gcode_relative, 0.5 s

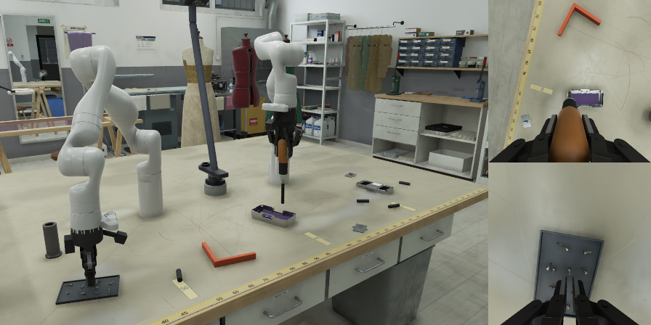R 462 -666 43, 0 -4 -100, 98 -21 0, 8. L 471 -17 291, 0 -1 -100, -96 -29 0, 36. Camera 1424 -866 599, -78 56 -27, 58 81 0

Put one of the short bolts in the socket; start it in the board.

T1 G91 G1 X-0.2 Y0.0 Z-2.7 A0.0 B0.0 C0.0 S9.0
T2 G91 G1 X0.0 Y0.0 Z0.0 A0.0 B0.0 C0.0 S20.1
